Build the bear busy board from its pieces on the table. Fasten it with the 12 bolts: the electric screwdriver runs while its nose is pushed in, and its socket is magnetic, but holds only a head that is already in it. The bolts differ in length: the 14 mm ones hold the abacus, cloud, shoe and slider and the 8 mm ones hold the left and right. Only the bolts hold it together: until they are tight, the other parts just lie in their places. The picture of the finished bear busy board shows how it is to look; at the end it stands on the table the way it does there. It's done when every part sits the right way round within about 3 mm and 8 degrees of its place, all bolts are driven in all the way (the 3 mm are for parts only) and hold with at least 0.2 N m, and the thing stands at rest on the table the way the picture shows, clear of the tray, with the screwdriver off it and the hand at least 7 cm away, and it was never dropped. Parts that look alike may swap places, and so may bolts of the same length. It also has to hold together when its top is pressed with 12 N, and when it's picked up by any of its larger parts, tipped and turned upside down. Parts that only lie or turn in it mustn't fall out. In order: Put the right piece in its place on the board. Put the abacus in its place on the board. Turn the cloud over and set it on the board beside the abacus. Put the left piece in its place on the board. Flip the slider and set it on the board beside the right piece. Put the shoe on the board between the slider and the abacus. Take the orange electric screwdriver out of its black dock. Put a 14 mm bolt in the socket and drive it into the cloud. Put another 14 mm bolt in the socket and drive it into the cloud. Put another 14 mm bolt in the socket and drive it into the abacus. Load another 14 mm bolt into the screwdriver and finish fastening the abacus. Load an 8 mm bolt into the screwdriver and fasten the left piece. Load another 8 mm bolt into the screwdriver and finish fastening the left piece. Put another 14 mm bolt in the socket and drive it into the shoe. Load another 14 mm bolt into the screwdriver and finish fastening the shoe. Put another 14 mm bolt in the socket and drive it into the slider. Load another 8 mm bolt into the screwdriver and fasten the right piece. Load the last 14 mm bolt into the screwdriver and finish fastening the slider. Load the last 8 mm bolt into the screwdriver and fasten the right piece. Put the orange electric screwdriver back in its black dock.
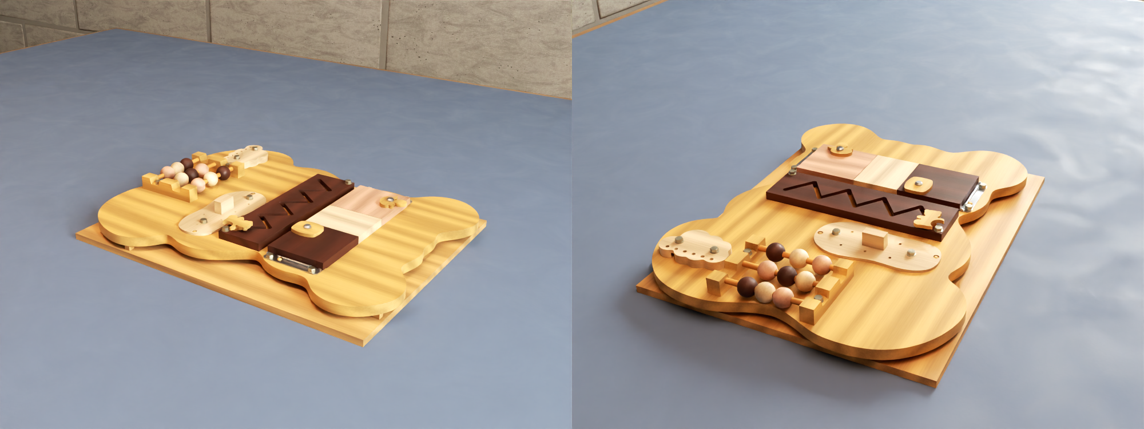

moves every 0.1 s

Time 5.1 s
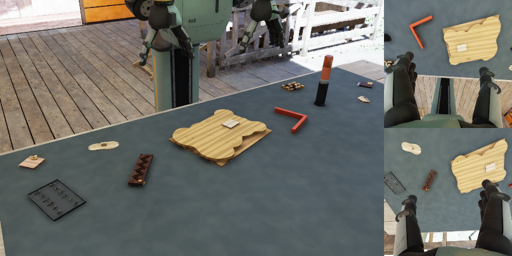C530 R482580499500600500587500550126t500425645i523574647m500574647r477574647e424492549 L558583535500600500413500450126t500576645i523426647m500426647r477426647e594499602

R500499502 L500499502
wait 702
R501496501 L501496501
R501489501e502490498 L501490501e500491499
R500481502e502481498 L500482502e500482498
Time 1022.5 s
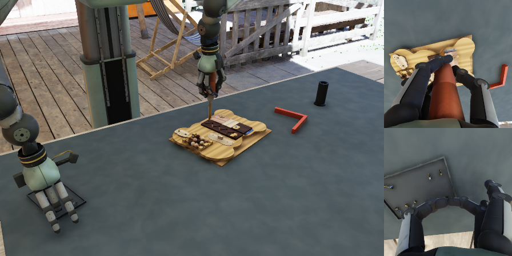C530 R412655422516599497557489418000t500491628i523578645m500506629r477578645e361554479 L520627542508600503586492551027t500515644i523500646m500470646r477499646e565528584

hold
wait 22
R500496501 L500502502
R500488501 L501496502e500494498
R500479501500500499500 L501490502e501487497
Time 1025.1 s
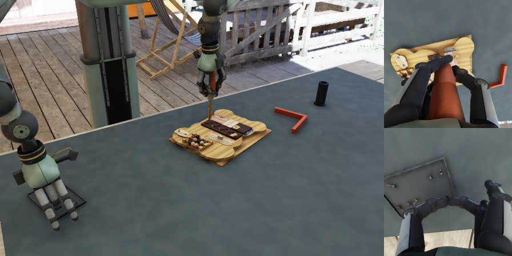C530 R412652422516599497557488418000t500491628i523578645m500506629r477578645e360553479 L520626542508600503586492551027t500515644i523500646m500470647r477499646e565527583

R500475504502500497500 L500484502e502481496
R500476510505500495500 L499476501r500501500e502475494
R502479514508501491500 L498468498e501466493
R504483518511501487500e494497501 L495465493499500501500e498461491
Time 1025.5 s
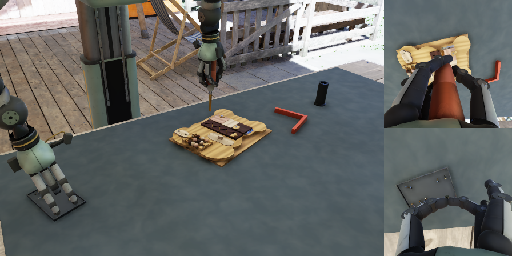C530 R413642426527596505555490417000t500491628i523578645m500506629r477578645e355550479 L520615541507600503586492551027t500515644i523500646m500470647r477499646e566517581

R505487520513501485500 L486473483498500504500e494464485
R505491523516500483500e499499498 L478483475497500506500e492479481
R506489522517500482500e506489495 L472489466496500508500
R507489521516501482500e510490495 L468496463495500509500
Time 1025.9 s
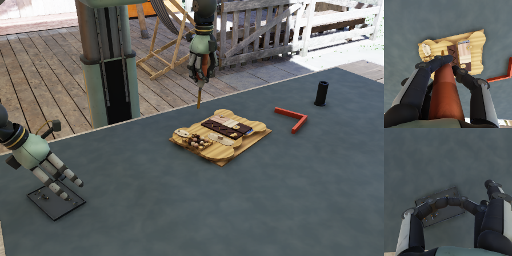C530 R416638436549583526552495415000t500491628i523578645m500506629r477578645e352548479 L509609529498600498586503551027t500515644i523500646m500470647r477499646e563506574

R506493522515501485500 L467499466494500509500
R504491517512500488500e510499495 L466495464494500509500
R502495511506500494500t500503499 L468496464494500509500
L468498463494499509500
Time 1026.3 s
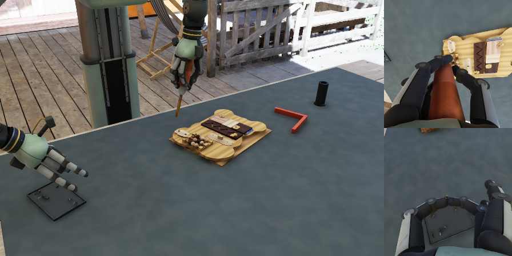C530 R418635441561571536551499414000t500491628i523578645m500506629r477578645e354548478 L494608513485598490584518550027t500515644i523500646m500470647r477499646e558510565

L469499462494499509500
L470498463494500509500
L471496463494500509500
L471496464494500509500
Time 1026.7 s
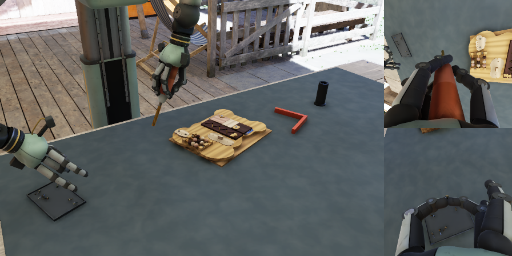C530 R418636441561571536551500414000t500492628i523578645m500506630r477578645e354548478 L480607495472594483581533549027t500515644i523500646m500470647r477499646e553516558

Rm500494497 L470497464494500508500
L470498464494500508500e483511482
L468498462494500509500
L468498462494499509500
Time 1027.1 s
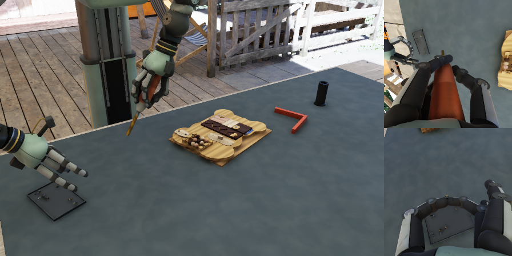C530 R418636441561571536551500414000t500491628i523578645m500506630r477578645e354548478 L465607478460588476576547546027t500515644i523500646m500470647r477499646e545521550

L467497462494499509500
L469497463494500509500e476512482
L469497464494500509500
L470499466494500507500
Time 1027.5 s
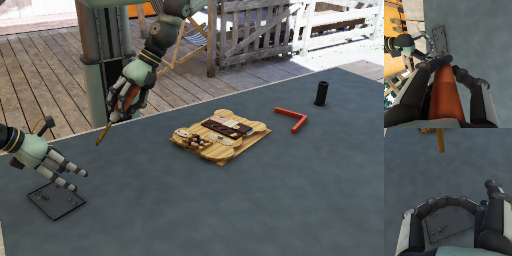C530 R418636441561571536551500414000t500491628i523578645m500506630r477578645e354547478 L451607461449580469568560542027t500515644i523500646m500470647r477499646e534527542

L474503475496500505500
L479506484497499503500
R501498503 L484510490498499502500
L489512494
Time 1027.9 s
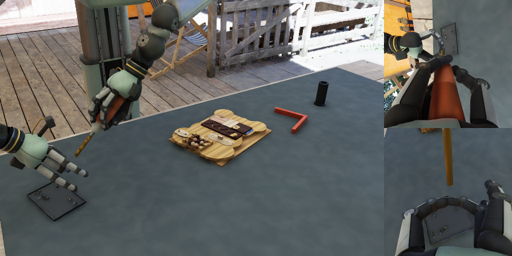C530 R418636441561571536551500414000t500491628i523578645m500506630r477578645e354548478 L442611454445577466565564540027t500515644i523500646m500470647r477499646e525532537

L494507498
hold
hold
hold
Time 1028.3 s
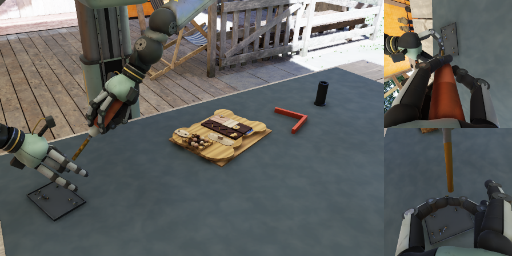C530 R418636441561571536551500414000t500491628i523578645m500506630r477578645e354548478 L440612453445577466565564540027t500515644i523500646m500470647r477499646e523534537

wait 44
Rm500494496
hold
hold
hold
hold
hold
hold
hold
hold
hold
hold
hold
hold
hold
hold
hold
hold
hold
hold
hold
hold
hold
hold
L498500504
L495503506
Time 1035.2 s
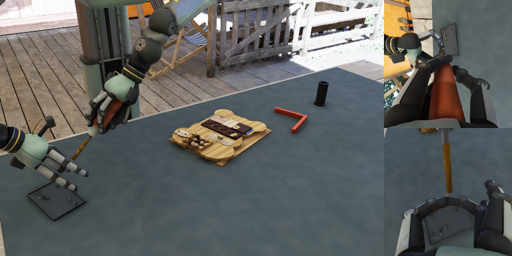C530 R418636441561571536551500414000t500491628i523578645m500506630r477578645e354548478 L440613454445577466565564540027t500515644i523500646m500470647r477499646e523534537

L495503506
R500498502 L497501503
L499500501
L499500501e495498497
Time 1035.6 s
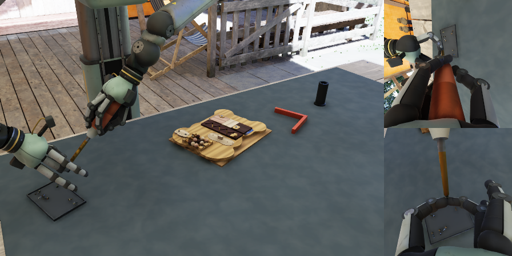C530 R418635441561571536551500414000t500491628i523578645m500506630r477578645e354548478 L438614454446577466565564540027t500515644i523500646m500470647r477499646e522535537

L499500501
L499499501
L498500501
L497501501
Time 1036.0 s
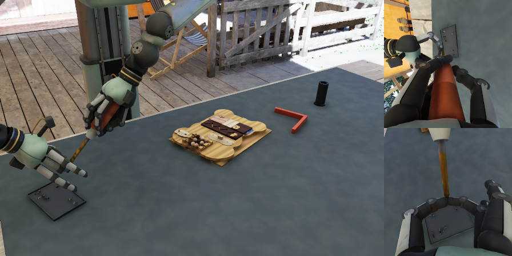C530 R418636441561571536551500414000t500491628i523578645m500506630r477578645e354547478 L438615454445577466565564540027t500515644i523500646m500470647r477499646e521535536

L496502501
L496502501
L497502501
L497502502
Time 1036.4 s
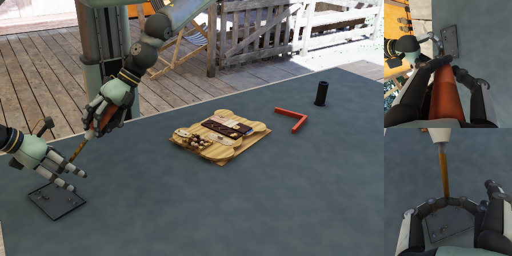C530 R417636441560571536551500414000t500491629i523578645m500506630r477578645e354547478 L437615453445576466565565540027t500515644i523500646m500470646r477500646e520536536

R503496503 L497502502
hold
L498501501
Rt500504498
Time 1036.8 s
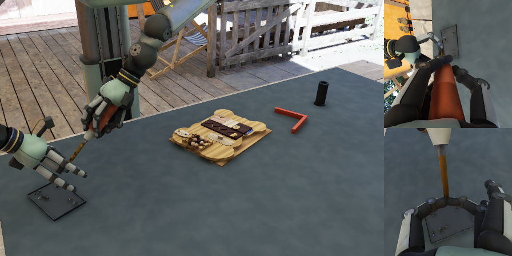C530 R417636441560571536551500414000t500491629i523578645m500505629r477578645e354547478 L437616453445576466565565540027t500515644i523500646m500470646r477500646e520536536

Rm500495497
Ri500501500r500501499
Rt500503498i500503499m500496498r500503498
Rt500503498i500505498r500505497
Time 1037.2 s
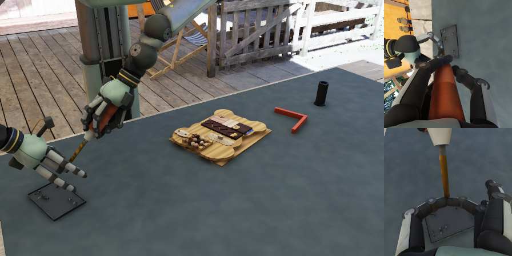C530 R417636441560571536551500414000t500491629i523580645m500504629r477579644e354547478 L437616453445576466565564540027t500515644i523500646m500470646r477500646e520536536

Rt500504498i500503498m500496499r500504498 L499499503
Rt500504497i500500499m500496498r500501500 L500497503
Ri500498501r500498501 L501496503
Ri500497501m500496498r500497502 L502497503
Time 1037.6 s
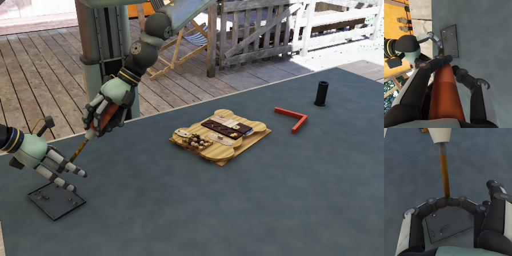C530 R418635441561571536551500414000t500492629i523580644m500504629r477581644e354547478 L437615454446577466565564540027t500515644i523500646m500470647r477500646e520535536

Rr500497502 L501497503
Rt500504498i500498501
hold
Rr500499500
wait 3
Rt500503499m500497499
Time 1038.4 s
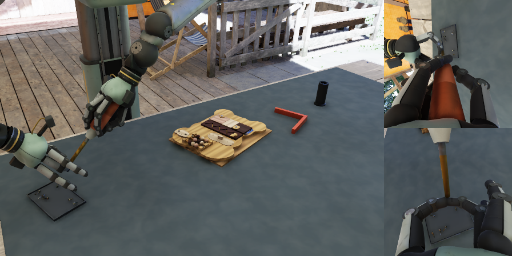C530 R418635441561571536551500414000t500492629i523578645m500504629r477578645e354547478 L438615454446577466565564540027t500515644i523500646m500471647r477500646e521535536

Ri500502499m500498499r500503499
Rt500502499i500505498r500505498
R500499502i500507497r500507497
R498500501i500507496r500506496
R497502500i500506496m500499500r500506496e508497496
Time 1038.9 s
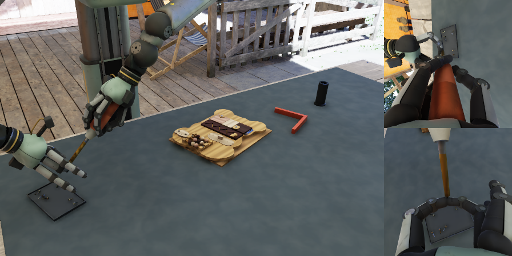C530 R417636441561571536551500414000t500492629i523585642m500504629r477585642e354547478 L437615454446577466565564540027t500515644i523500646m500470647r477500646e521535536

R497503500i500505497r500505497
R496502499i500505497r500505497
R498502500
Ri500502498r500503498
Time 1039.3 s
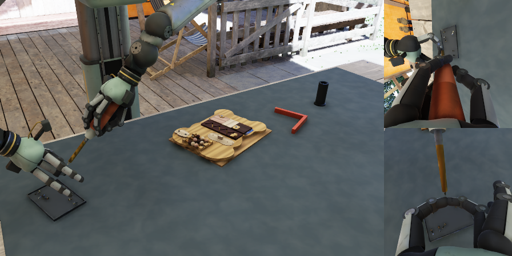C530 R416637440561571536551500414000t500492629i523590639m500504630r477590639e356547477 L437615454446577466565564540027t500515644i523500646m500470647r477500646e521535536

R500498502i500502499 L500498502
R500497502i500502499
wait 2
R500498503
hold
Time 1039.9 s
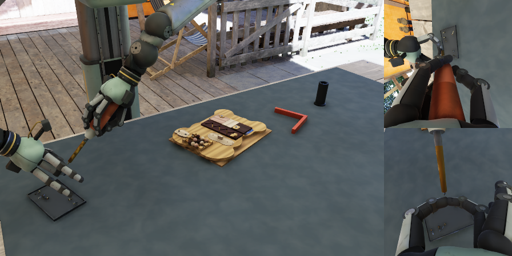C530 R416637440561571536551500414000t500492629i523592637m500504630r477591638e356546477 L437615454445577466565564540027t500515644i523500646m500470647r477500646e521535536

hold
Rr500501499
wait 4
L501498502
hold
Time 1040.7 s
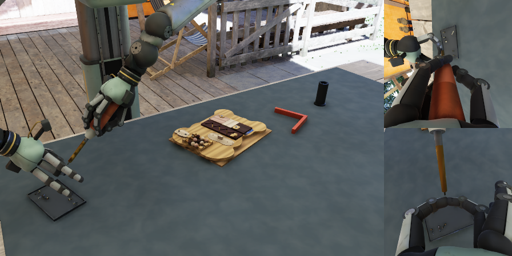C530 R416637440561571536551500414000t500492629i523592637m500504630r477592637e356546477 L437615454446577466565564540027t500515644i523500646m500470647r477500646e521535536

hold
hold
Ri500501500
hold
hold
Ri500503498
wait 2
Ri500502498
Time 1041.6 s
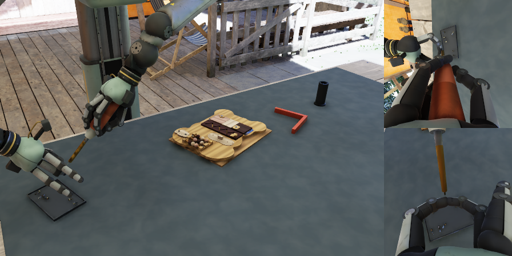C530 R416637440561571536551500414000t500492629i523595636m500504630r477592637e356546477 L437615454445577466565564540027t500515644i523500646m500470647r477500646e521535536

hold
hold
hold
hold
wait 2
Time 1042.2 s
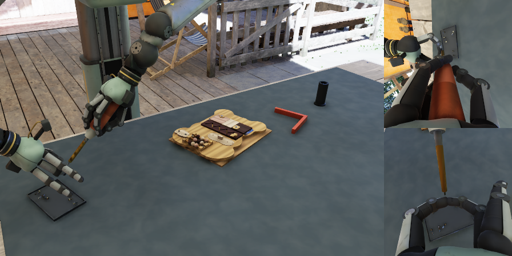C530 R416637440561571536551500414000t500492629i523592638m500504630r477592637e356546477 L437615454445577466565564540027t500515644i523500646m500470647r477500646e521535536

hold
hold
hold
hold
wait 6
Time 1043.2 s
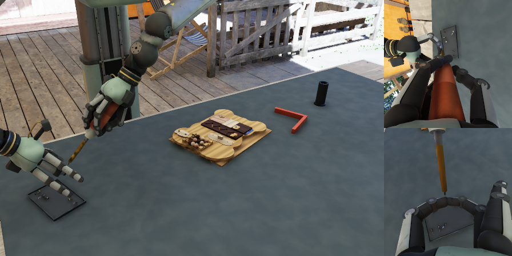C530 R416637440561571536551500414000t500492629i523592638m500504630r477592637e356546477 L437615454445577466565564540027t500515644i523500646m500470647r477500646e521535536

hold
hold
hold
hold
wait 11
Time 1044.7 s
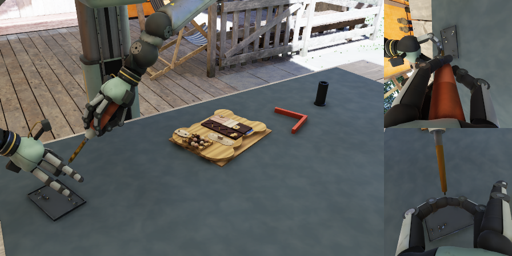C530 R416637440561571536551500414000t500492629i523592638m500504630r477592637e356546477 L437615454445577466565564540027t500515644i523500646m500470647r477500646e521535536

hold
hold
hold
hold
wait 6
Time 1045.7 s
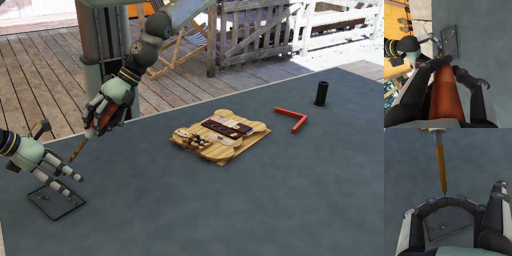C530 R416637440561571536551500414000t500492629i523592638m500504630r477592637e356546477 L437615454445577466565564540027t500515644i523500646m500470647r477500646e521535536

hold
hold
hold
hold
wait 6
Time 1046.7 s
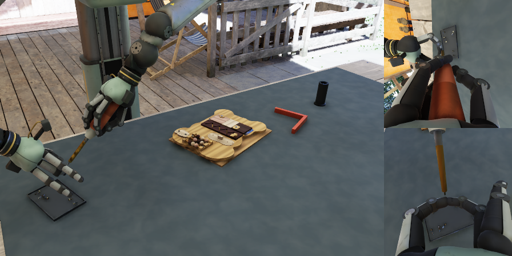C530 R416637440561571536551500414000t500492629i523592638m500504630r477592637e356546477 L437615454445577466565564540027t500515644i523500646m500470647r477500646e521535536

hold
hold
hold
hold
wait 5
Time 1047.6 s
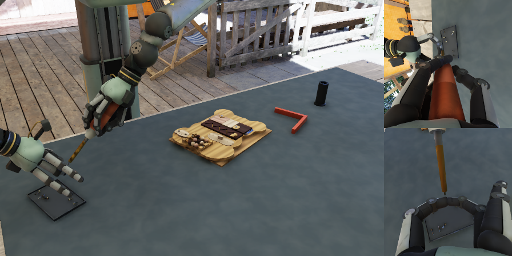C530 R416637440561571536551500414000t500492629i523592638m500504630r477592637e356546477 L437615454445577466565564540027t500515644i523500646m500470647r477500646e521535536

hold
hold
hold
hold
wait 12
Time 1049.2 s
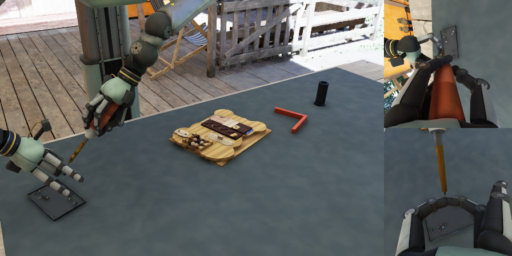C530 R416637440561571536551500414000t500492629i523592638m500504630r477592637e356546477 L437615454445577466565564540027t500515644i523500646m500470647r477500646e521535536

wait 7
Ri500503498 L501497502
Rt500500499m500501500r500503499 L506491506
Rt500497500i500504497m500505501r500506496 L514484512
Rt500495500i500504497m500507501r500508493 L524484522500500498500
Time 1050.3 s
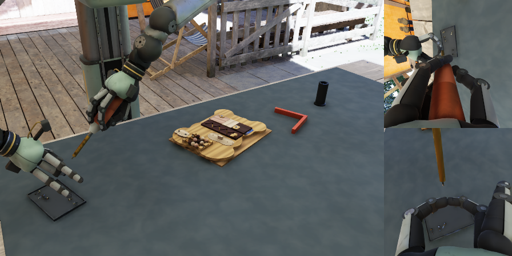C530 R416637440561571536551500414000t500491629i523595635m500507630r477597634e356546477 L441611457446577466566564540027t500515644i523500646m500470647r477499646e525534538

Rt500495500i500504496r500506495 L530489531501500496500
R498500503500504506500i500504496m500504500r500503498 L533494536502500496500e531490519
R493503501501508512500i500504497r500503498 L533497538503500495500
R488506500500513518500i500508493r500503497 L530499539503500495500
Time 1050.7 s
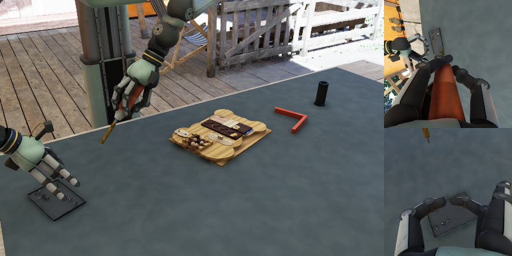C530 R414639439554578532544507410007t500487629i523597634m500511631r477600632e353546478 L456609473452582468570558542027t500515644i523500646m500470647r477499646e539530547

R486507499499517523500 L530499539502500495500e526491522
R486507498499520525500i500504496r500503497 L532499538502500495500
R486508498497521525500i500502498r500504496 L534499539503500495500
R487509498495522524500r500503497 L534499538503500495500
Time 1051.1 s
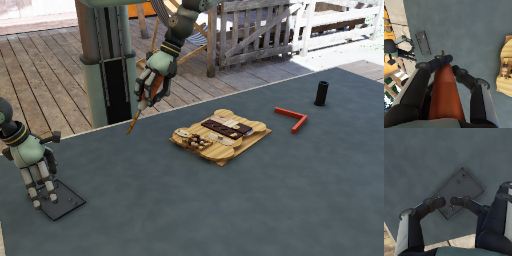C530 R407643438530594517510515402007t500487629i523600632m500512631r477600632e347546480 L470609489458586470574551544027t500515644i523500646m500470647r477499646e552526558

R487510499494523523500 L532498537503500495500e520489525
R486511500493522520500i500504496 L531499536502500495500
R487512501492520517500r500503498 L532499536502500495500
R491514501494514513500 L533499537503500495500e517489530
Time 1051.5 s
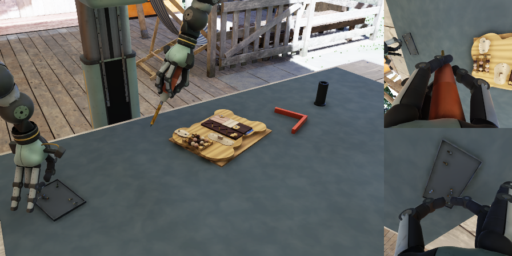C530 R401649437505600502476503403007t500487629i523600631m500512631r477600632e347547481 L485609504465590473577544546027t500515644i523500646m500470647r477499646e561522571

R495516501496508507500i500502498r500504496 L533499538503500495500
R497517500498504503500r500502498 L532499539503500495500
R498517501 L531498540503500495500
R499511502 L531497539502500494500e511490536
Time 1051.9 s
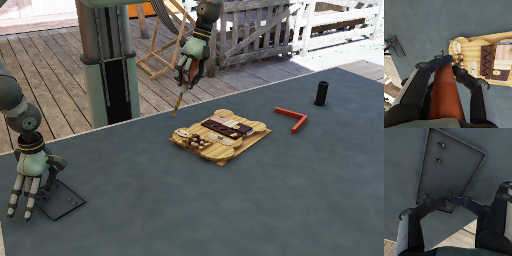C530 R399657437500600500471500404007t500487629i523600632m500512631r477602629e350551481 L499609521472593476580536547027t500515644i523500646m500470647r477499646e568518587

R500503502 L532496538502500495500
L532496537502500495500
L532497537503499495500
L532497536503499495500
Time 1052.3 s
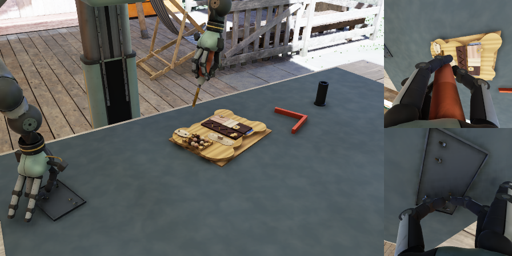C530 R399657437500600500471500404007t500487629i523600632m500512631r477602629e351551482 L514608537480596479582528549027t500515644i523500646m500470647r477499646e571515605

L532498536503500495500
L531500536503500495500
L529502536502500495500
L523508529502500496500
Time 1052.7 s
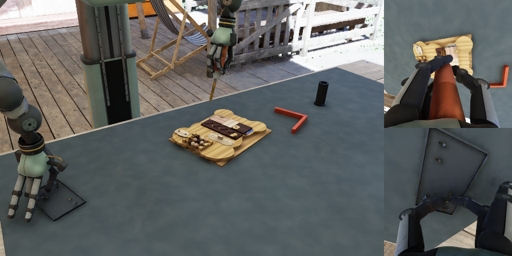C530 R400657437500600500471500404007t500487629i523600632m500512631r477602629e351551482 L528609552487597482584521550027t500515644i523500646m500470647r477500646e571514624

L516514520502500497500
L510519511501500498500
L506522506r500500499
L502522503500500499500
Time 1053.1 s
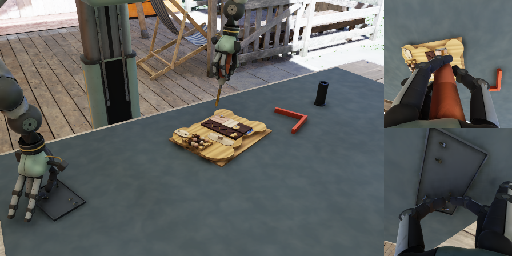C530 R400657437500600500471500404007t500487629i523600632m500512631r477602629e351551482 L532619556489598484585518550027t500515644i523500646m500470647r477499646e570516629

L500520502e502505491
Re501501497 L499512501
hold
hold
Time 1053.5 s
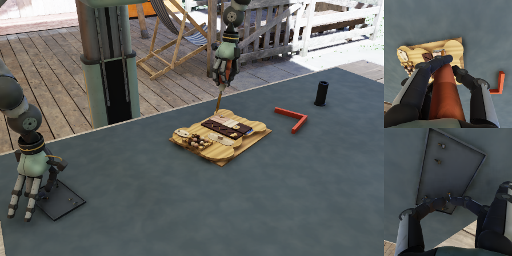C530 R400657437500600500471500404007t500487629i523600632m500512631r477602629e351551481 L532623556489598483585518550027t500515644i523500646m500470647r477499645e570517626

hold
hold
Lr500500501
hold
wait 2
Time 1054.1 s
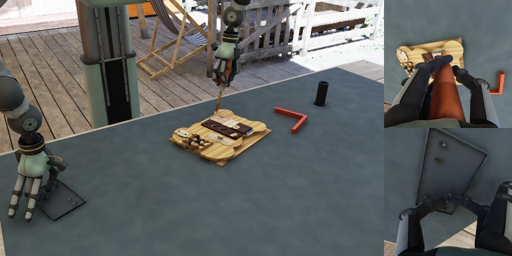C530 R400657437500600500471500404007t500487629i523600632m500512631r477602629e351551481 L532623556489598483585518550027t500515644i523500646m500470647r477499646e570517626

hold
Lr500500499
hold
hold
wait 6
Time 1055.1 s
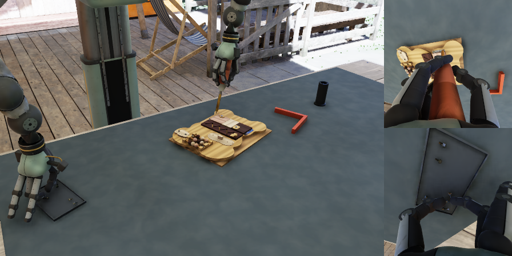C530 R400657437500600500471500404007t500487629i523600632m500512631r477602629e351551481 L532623556489598483585518550027t500515644i523500646m500470647r477499645e570517626

hold
hold
hold
hold
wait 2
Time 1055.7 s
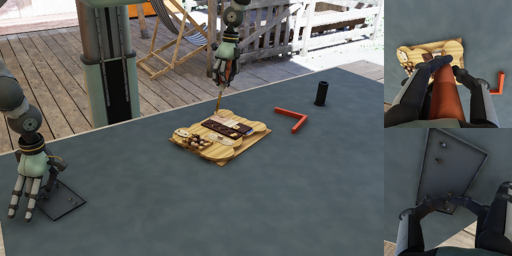C530 R400657437500600500471500404007t500487629i523600632m500512631r477602629e351551481 L532623556489598483585518550027t500515644i523500646m500470647r477499645e570517626

hold
hold
hold
hold
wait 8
